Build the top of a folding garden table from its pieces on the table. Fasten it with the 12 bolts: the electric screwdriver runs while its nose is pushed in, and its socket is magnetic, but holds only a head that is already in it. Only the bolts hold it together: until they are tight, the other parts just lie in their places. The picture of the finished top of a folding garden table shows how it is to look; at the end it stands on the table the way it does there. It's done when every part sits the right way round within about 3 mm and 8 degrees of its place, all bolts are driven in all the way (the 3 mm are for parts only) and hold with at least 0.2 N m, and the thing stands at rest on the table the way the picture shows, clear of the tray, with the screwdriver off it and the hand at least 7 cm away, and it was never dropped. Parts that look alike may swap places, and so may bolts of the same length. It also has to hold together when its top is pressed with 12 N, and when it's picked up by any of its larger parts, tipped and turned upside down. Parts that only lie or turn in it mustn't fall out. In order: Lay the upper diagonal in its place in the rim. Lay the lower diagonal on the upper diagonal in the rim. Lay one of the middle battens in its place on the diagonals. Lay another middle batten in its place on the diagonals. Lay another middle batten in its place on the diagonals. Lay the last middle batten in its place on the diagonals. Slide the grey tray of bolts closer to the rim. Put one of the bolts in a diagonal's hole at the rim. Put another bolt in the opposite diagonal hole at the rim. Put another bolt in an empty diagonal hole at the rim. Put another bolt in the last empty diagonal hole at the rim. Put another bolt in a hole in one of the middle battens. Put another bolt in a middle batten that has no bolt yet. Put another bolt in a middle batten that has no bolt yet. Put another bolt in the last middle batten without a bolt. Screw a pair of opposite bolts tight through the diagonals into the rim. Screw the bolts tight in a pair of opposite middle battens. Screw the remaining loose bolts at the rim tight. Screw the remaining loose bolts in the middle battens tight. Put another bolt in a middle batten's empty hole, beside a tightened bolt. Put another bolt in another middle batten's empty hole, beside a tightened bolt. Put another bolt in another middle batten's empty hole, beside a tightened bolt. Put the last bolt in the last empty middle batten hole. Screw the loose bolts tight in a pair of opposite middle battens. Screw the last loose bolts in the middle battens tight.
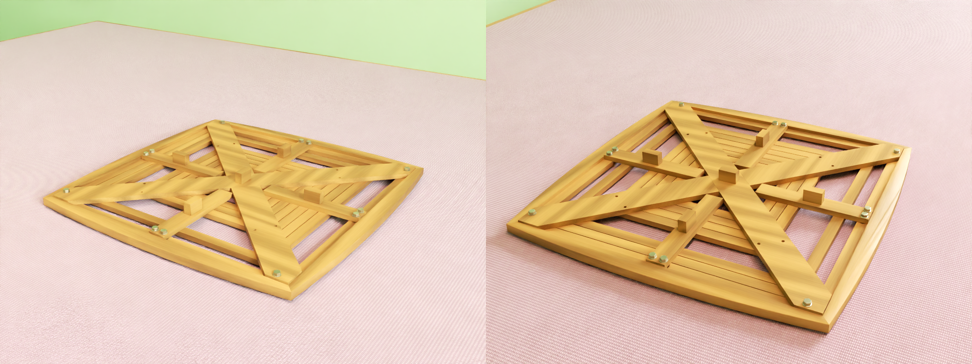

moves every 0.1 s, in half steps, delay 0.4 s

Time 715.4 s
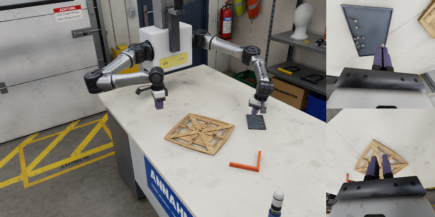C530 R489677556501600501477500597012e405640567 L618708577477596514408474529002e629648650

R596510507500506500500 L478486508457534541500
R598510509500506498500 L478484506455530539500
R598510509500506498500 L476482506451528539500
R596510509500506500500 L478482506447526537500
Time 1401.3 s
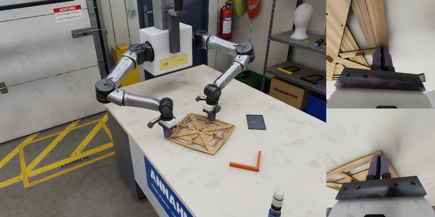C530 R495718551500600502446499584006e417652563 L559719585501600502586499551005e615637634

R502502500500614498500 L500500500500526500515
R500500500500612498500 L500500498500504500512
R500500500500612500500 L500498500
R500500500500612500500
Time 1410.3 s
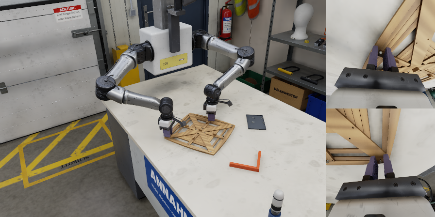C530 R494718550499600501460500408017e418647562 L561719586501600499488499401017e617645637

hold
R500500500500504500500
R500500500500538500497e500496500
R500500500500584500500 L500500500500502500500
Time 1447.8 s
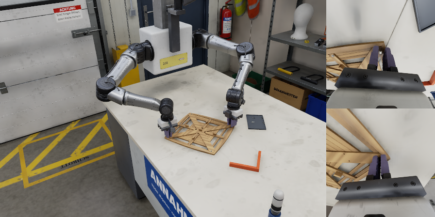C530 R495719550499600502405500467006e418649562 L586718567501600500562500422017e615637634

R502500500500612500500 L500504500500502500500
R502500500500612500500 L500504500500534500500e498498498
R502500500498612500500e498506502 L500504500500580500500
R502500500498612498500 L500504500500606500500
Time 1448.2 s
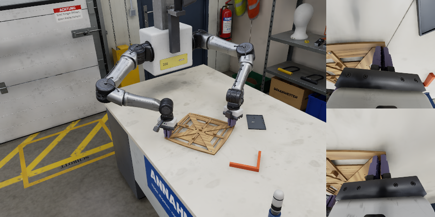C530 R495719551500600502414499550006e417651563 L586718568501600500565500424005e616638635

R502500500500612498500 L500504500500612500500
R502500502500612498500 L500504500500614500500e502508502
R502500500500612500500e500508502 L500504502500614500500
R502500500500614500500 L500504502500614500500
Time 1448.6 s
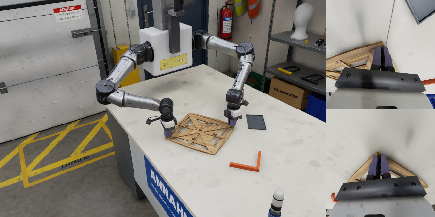C530 R496718550500600500481500598006e417653563 L586718567501600500531500405005e615637634

R502502500500614500500 L500504500500614500500
R500502502500612500500 L500504500500612500500
R500500502500612500500e498508502 L500504500500612500500e500506502
R500500502500612500500 L500504500500612500500
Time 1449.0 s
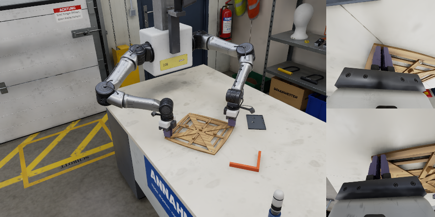C530 R496718549501600499571500571006e417656564 L587718567501600499439500421005e616638635

R500500502500612500500 L500504500500614500500
R500500502500612500500 L500504500500614500500e500504500
R500500500500612500500 L500504500500612500500
R500500500500612500500e498508504 L500504500500612500500e500502500
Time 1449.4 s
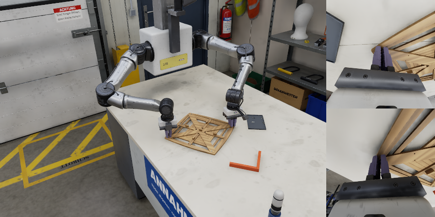C530 R496719549500600499600500504006e416658565 L587718566500600499401500484005e616640635

R498500500500612500500 L500504500500612500500
R498500500500578500500 L500504498500612500500
R498500500500532500511 L500504500500612500500e500502500
L500504500500614500500
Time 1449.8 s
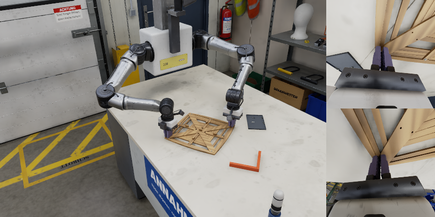C530 R495719549499600499568500427006e416661566 L586718566499600500423499564005e616641636

R500498500 L500504500500614500500
R500498500500500500500 L500504500500612500500e500502500
R500498500500498500500e500494498 L500504500498612500500
R500500500500466500500 L500504500498612500500
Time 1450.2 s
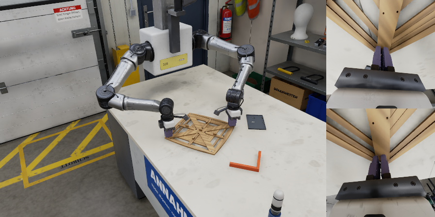C530 R495719549499600500528500404006e416663566 L585718566499600501499499600005e617641636

R500500500500420500500 L500502498500612498500
R498500500500394500500 L500502498500614498500e498504498
R500498498500388500500 L500502500500612500500
R500500498500386500500 L500502500500578500500
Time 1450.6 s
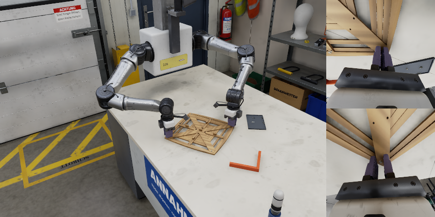C530 R495718549499600500532500405017e416662566 L585718567500600501575499567005e617642636

R502500500500388500500e502482496 L500502500500532500512
R500500500500388500500
R500500500500388500500 L500500498
R500500502500388500500
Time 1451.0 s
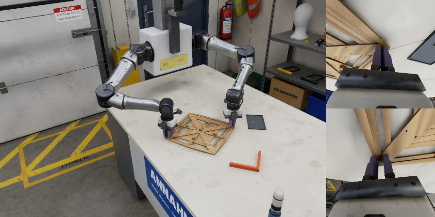C530 R496718549500600499594500466017e416660565 L585718567501600501599499486005e617643636

R500498500500388500500 L500498500498498500500
R498500500500388500500 L500496500498466500500
R500500500500388500500e502484494 L500496500500420500500e500494500
R500500500500386500500 L500500500500394502500
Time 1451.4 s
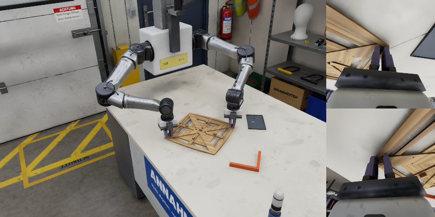C530 R496718549501600499592500539017e416657565 L585718567501600501599499483014e617642636

R500500498500386500500 L500500500500388500500e500496498
R500500500500388500500e502490496 L500500502500386500500
R500500502500388500500 L498500500500386500500
R500498500500388500500 L500498500500388500500
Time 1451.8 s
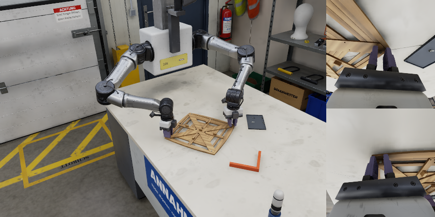C530 R496718550501600500530500595017e417655564 L585718567501600501597499523017e617642636

R500502500500388500500 L500502500500388500500e498498498
R500500500500388500500 L500500500500388500500
R500500500500388500500 L500500500500388500500
R500500500500386500500 L500502500500386500500e498496498
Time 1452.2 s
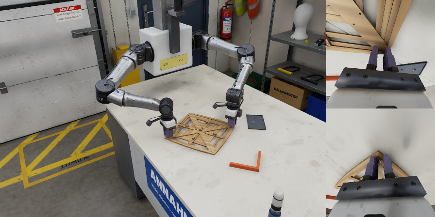C530 R496718551501600501448500585017e417652563 L585718566500600501546499589017e617641636

R500500500500388500500 L500500500500388500500
R500500500500388502500 L500498500500388500500
R500500500500388502500e506486494 L500500500500388500500e498496498
R500500500500386500500 L500500500500388500500
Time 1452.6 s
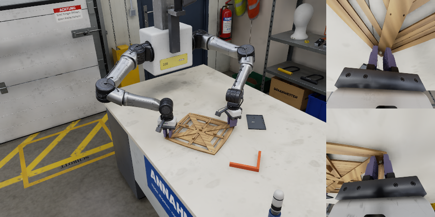C530 R495718551500600501400500505017e417650563 L586718566499600500453499588017e617641636

R500500500500388500500 L500500500500388500500e498494498
R500500500500422500500 L500500500500386502500
R500500500500468500500 L500500500500388500500e498496498
R500500500 L500500500500388500500
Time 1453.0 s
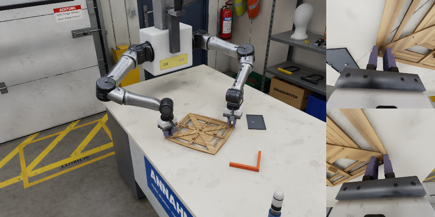C530 R495718550499600501423500436017e418648562 L586718566499600500406500533017e616640635

L500500500500388500500e498494498
L500502500500388500500
L500500498500388500500e500492498
L500500500500388500500
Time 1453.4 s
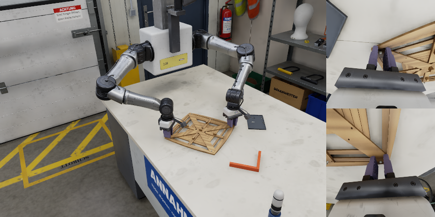C530 R494718550499600500461500408017e419647561 L587718566500600499413500450017e616639635

L500498502500388500500
L500498500500388500500e498490498
L502502500500388500500
L500500500500420500500
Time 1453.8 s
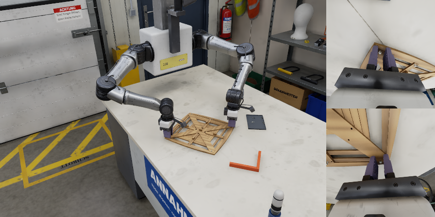C530 R494719550499600500460500408017e419647561 L587718567501600499481499402017e616638635

L500500502500466500500
hold
hold
hold
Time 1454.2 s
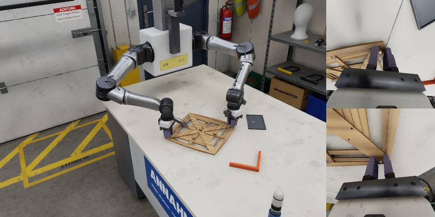C530 R494718550499600500460500408017e418648561 L586718567501600500563499422017e615637634

hold
hold
hold
hold
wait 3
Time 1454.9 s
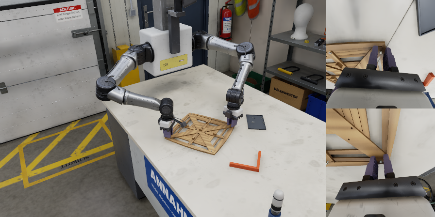C530 R494718550499600500460500408017e418648561 L586718568501600500565499424017e616637635

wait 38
R500502500500500500489 L500500500500500500489
hold
hold
hold
hold
hold
R500500500500498500497
hold
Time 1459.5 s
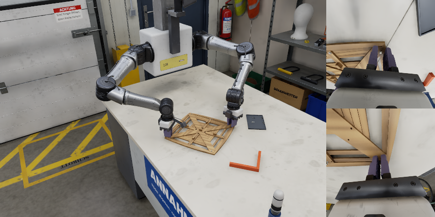C530 R494719550499600500460500408006e418648561 L586718568501600500565499424015e616637635

R500500500500506500500
R500500500500544500500 L500504500
R500502500500588500506 L500506500500506500500
R500502500500608500500 L500506500500544500500
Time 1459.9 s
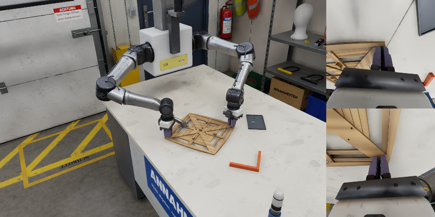C530 R494719550499600500461500408006e418648561 L586718568501600500565499424005e616637635

R500502500500612500500 L500504500500588500500
R500502500500612498500e498506502 L500504500500608500500e500506500
R500502500500612498500 L500504500500612500500
R500502498500612500500 L500504500500614500500
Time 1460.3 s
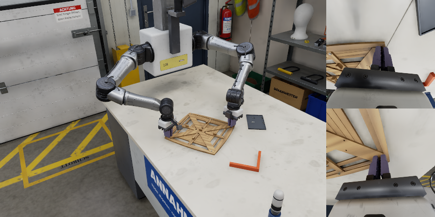C530 R495719550499600501425500434006e418649562 L586718568501600500560499420005e616637635

R500502498500612500500 L500504500500614500500e500506500
R500502498500612500500 L500504500500614500500
R500502498500612500500 L500504500500614500500
R500502498500612500500e500506502 L500504500500614500500e500504500
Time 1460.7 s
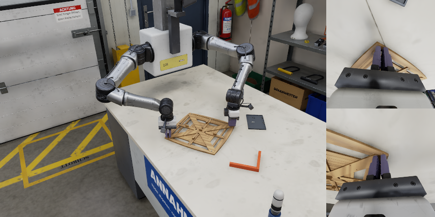C530 R495719551500600501401500513006e417650562 L587718567501600499484499401005e616639635

R500502498498614500500 L500504498500614500500
R500502498498614500500 L500504498500614500500
R500502500500612500500 L500504498500612500500e502504502
R500500500500612500500e500508502 L500504498500612500500
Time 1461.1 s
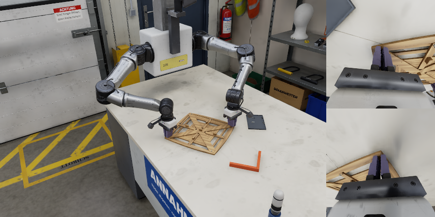C530 R496719551501600502445499584006e417653563 L587718566500600499415499448005e616640635

R500500500500612500500 L500504498500614500500
R500502498500612500500 L500504498498614500500
R500502500500612500500 L500504502500612500500
R500500500500612500500 L500504500500612500500e502506502
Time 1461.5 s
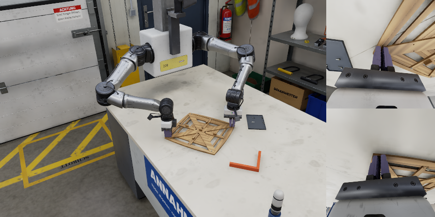C530 R496719550501600500528499596006e416656564 L586718566499600500405499530005e616641635

R500500500500612500500e500506502 L500504500500612500500
R500500500500612500500 L500504500500614500500
R500500500500614500500 L498504500500614500500
R500500502500612500500 L498504500500612500500
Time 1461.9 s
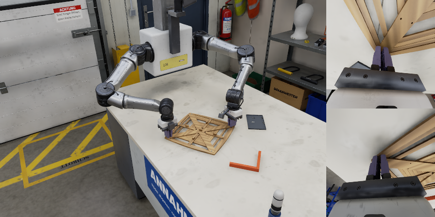C530 R496719549501600500591500542006e416658564 L586718565499600501461499592005e617642636

R500500502500612500500 L498504500500612500500e500502500
R500500502500612500500e500508502 L500504500500612500500
R500500500500608500500 L500504500500614500500
R500500500500570500500 L498502500500614500500
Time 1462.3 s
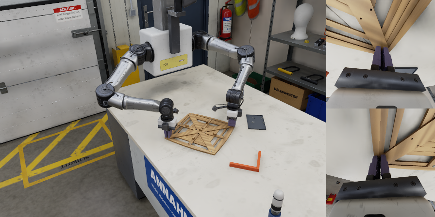C530 R495719549500600499591500458006e416660565 L585718566500600502544499590005e617642636

R500500500502526500514 L498502500500608502500e502504502
R500498500502504500511e502498498 L498502500500570502500
L498502500498526500512
hold
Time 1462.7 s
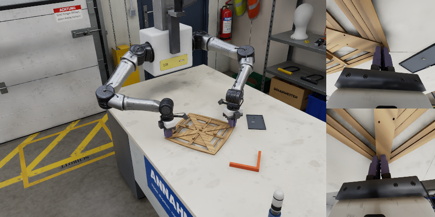C530 R495719549499600500533500406006e416662566 L585718567501600502597498524005e617642636

R500500500500494500500 L500500500
R500500500500456500500 L500498500
R500500500500412500500 L500496500500494500500
R500500500500392500500 L500496500500456500500
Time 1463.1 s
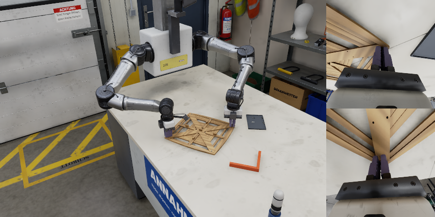C530 R495719549499600500529501404008e416662566 L585718567502600501598499483005e617642636

R500500500500390500500 L500498500500412500500
R500500500500388500500e500482496 L500500500500392500500e500498500
R500500500500386500500 L500502500500388500500
R500498500500388500500 L498500500500386500500e498496498
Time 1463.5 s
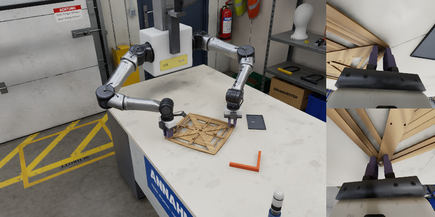C530 R495719549499600500567500426017e416662566 L585718567501600501599499489017e617642636

R500500500500388500500 L498502500500386500500
R500500500500388498500 L500500500500388500500e500494498
R500500500500388500500e500490496 L500500502500388500500
R498500502500388500500 L500498500500388500500
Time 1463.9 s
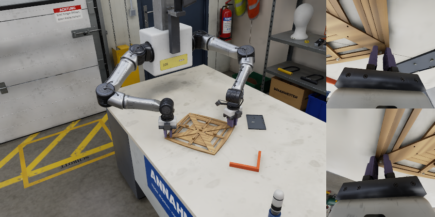C530 R496718549500600499600500502017e416659565 L585718566500600502576499564017e617642636

R500502498500386500500 L500498498500388500500
R500504500500388500500 L500504500500388500500
R502498502500388500500 L500498500500388500500
R500500500500388500500e502486496 L502500502500388500500e500494500
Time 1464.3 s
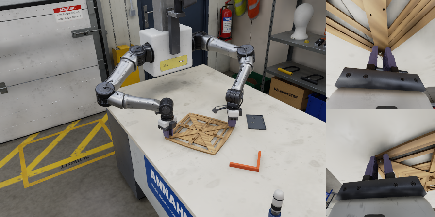C530 R496718550501600500564500577017e416657564 L585717566499600501501499600017e617641636

R500500498500388500500 L502500500500388500500
R500500498500388500500 L500500498500388500500
R500500500500386500500 L498500500500388500500e498494498
R500500502500386500500 L500500502500388500500
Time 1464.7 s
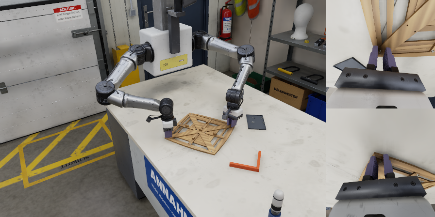C530 R496719550501600500483500599017e417655564 L586718566499600500425499566017e617641636

R500498500500388500500 L500498500500386500500e500492498
R500500500500388500500e504486496 L500500500500386500500
R500500500500388502500 L500500500500388500500
R500500498500388500500 L502500498500388500500
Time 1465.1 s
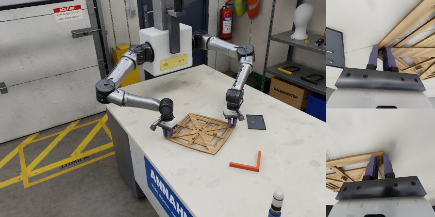C530 R495719551501600501414500551017e417652563 L586718566499600499401499487017e616640635

R500504502502386500500 L500504500500388500500
R500500502500388500500 L500498500500388500500
R500498500500394500500 L500500500500388500500e500492498
R502498498500432500500e504488496 L500500500500388500500
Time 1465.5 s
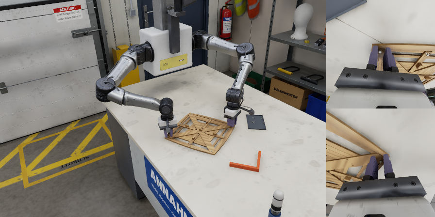C530 R495718550500600501405500469017e418650562 L587718567500600499446499416017e616638635

R500500500500474500500 L500498500500392500500
L500498500500430500500
L500504502500476500500
hold
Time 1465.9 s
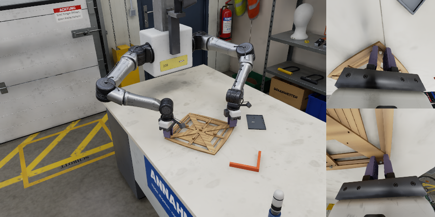C530 R495719550499600501456501410017e418649562 L586718567501600500528499404017e615638634

hold
hold
L500500500500500500500
hold
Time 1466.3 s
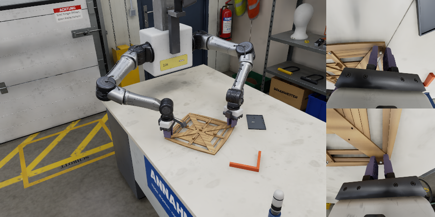C530 R495719550499600501461501408017e418648561 L586718568501600500565499424017e615636634

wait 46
R500500498500502500500 L500504498500498500500
R500500498500502500489 L500504498500498500489
hold
hold
